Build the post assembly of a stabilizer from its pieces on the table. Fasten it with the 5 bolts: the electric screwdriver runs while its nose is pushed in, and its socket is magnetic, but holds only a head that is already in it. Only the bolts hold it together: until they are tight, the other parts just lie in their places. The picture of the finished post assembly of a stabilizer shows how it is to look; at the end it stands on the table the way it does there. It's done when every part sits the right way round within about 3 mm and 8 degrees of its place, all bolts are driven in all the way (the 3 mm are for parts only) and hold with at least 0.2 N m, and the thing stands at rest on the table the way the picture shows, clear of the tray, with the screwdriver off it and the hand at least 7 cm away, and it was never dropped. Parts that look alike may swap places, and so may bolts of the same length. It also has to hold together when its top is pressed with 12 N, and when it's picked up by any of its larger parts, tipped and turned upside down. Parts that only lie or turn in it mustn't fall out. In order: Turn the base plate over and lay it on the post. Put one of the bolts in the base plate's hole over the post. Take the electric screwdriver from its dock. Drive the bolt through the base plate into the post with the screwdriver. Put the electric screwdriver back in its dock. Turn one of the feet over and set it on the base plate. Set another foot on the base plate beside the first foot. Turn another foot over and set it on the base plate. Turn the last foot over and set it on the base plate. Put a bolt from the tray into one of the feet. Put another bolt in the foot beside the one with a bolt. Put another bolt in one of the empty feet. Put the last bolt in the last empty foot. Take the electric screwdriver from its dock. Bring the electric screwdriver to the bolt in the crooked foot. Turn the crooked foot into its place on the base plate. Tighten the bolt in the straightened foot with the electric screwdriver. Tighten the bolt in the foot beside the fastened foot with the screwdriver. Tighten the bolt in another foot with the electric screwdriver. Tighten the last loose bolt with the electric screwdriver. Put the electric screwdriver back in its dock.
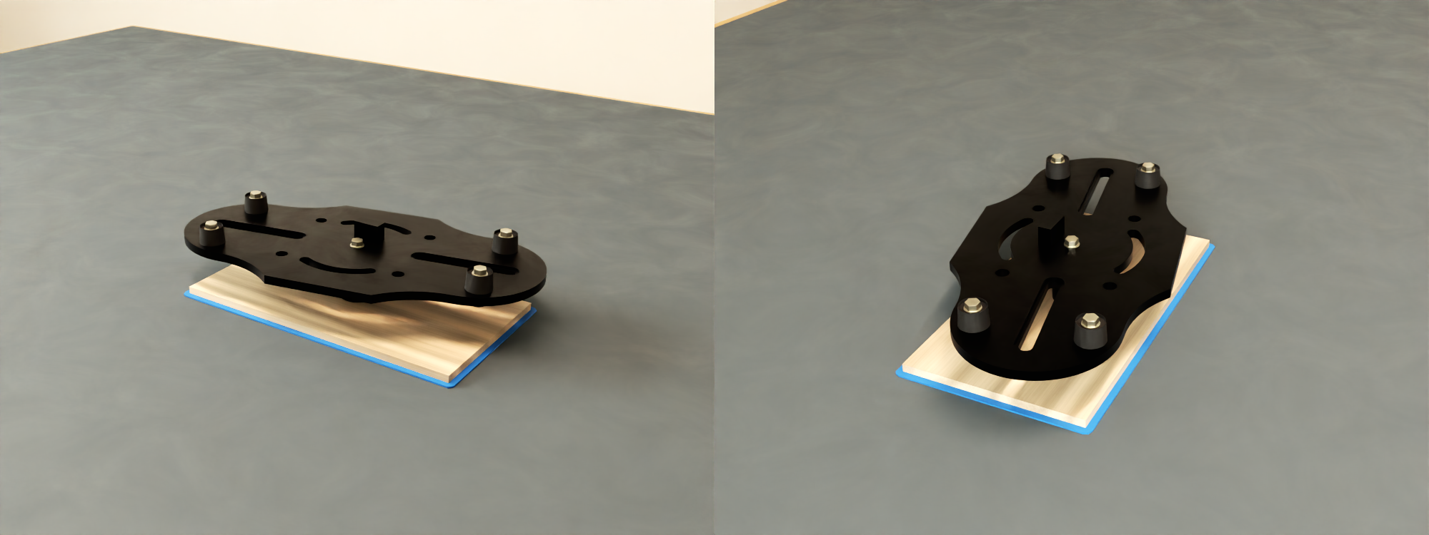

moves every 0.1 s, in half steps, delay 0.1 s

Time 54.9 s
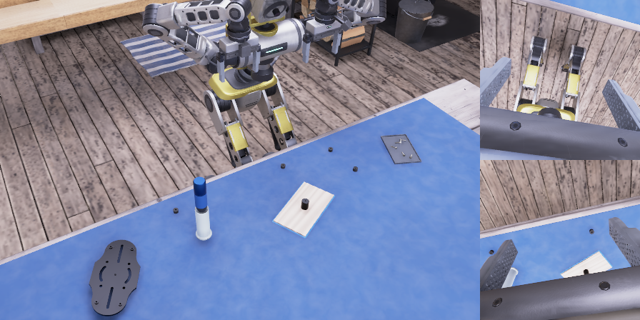C543 R499697564500600500587501549110e435663591 L566697592500600500413500451110e615675633

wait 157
R500502500e496494498 L500502500
hold
Re492484494 Le512486499
Re490478493 Le512482499
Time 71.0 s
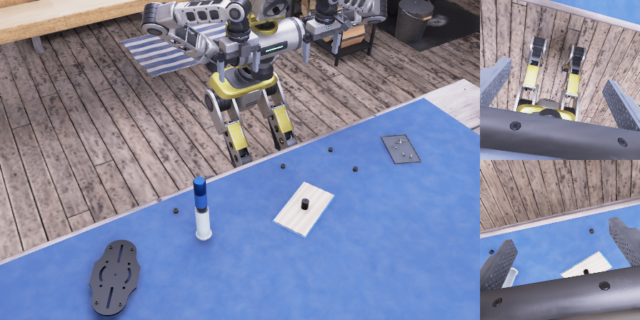C543 R498697564499600500587501549110e434662590 L566697592500600500413500451110e616674633

Re490474493 Le514480498
Re490476493 Le512482497
Re491474491 Le512480497
Re491472491 Le514478498
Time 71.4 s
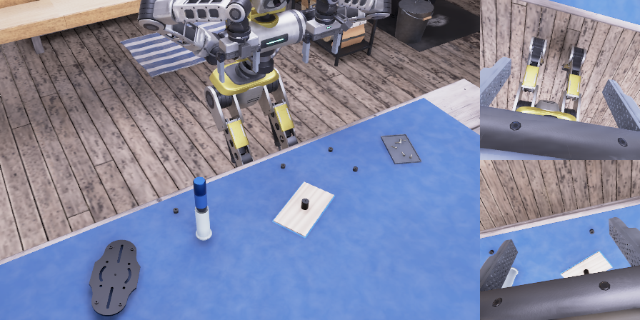C543 R499697564500600500587501549110e432656589 L566697592500600500413500451110e619669633

Re491472491 Le514478498
Re493472492 Le512478497
Re493472492 Le512478499
Re493472492 Le510478498
